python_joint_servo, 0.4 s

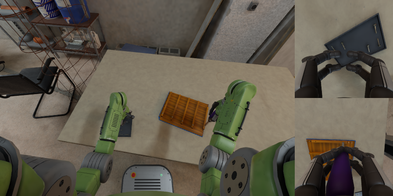R joints 30 -29 82 56 124 142 -66, 405 -383 922, -2 1 -100, -94 34 2, 0, tips 20 -5 142, 18 7 144, -18 11 145, -18 -19 146. L joints -7 -18 49 66 138 118 116, 456 160 788, 2 4 -100, -85 52 1, 11, tips 18 13 130, 18 -14 130, -18 -13 130, -18 13 130. Torso joints 739. Base. Head 0 56. Camera 104 -1 1573, 56 0 -83, 0 -100 0
right.servo_j([0.519, -0.502, 1.436, 0.977, 2.161, 2.487, -1.149])
right.gripper.move(0.000)
right.move_thumb(0.020, -0.005, 0.142)
right.move_index(0.018, 0.007, 0.144)
right.move_middle(-0.018, 0.011, 0.145)
right.move_ring(-0.018, -0.019, 0.146)
left.servo_j([-0.124, -0.314, 0.852, 1.151, 2.409, 2.064, 2.019])
left.gripper.move(0.011)
left.move_thumb(0.018, 0.013, 0.130)
left.move_index(0.018, -0.014, 0.130)
left.move_middle(-0.018, -0.013, 0.130)
left.move_ring(-0.018, 0.013, 0.130)
torso.move(0.739)
base.move(0.000, 0.000, 0.000)
head.move(0.000, 0.977)

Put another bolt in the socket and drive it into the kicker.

right.servo_j([0.520, -0.500, 1.425, 0.983, 2.168, 2.478, -1.143])
right.move_thumb(0.018, 0.004, 0.137)
right.move_index(0.018, -0.015, 0.132)
right.move_middle(-0.018, -0.012, 0.132)
right.move_ring(-0.018, 0.010, 0.133)
left.move_middle(-0.018, -0.014, 0.130)
left.move_ring(-0.018, 0.014, 0.130)
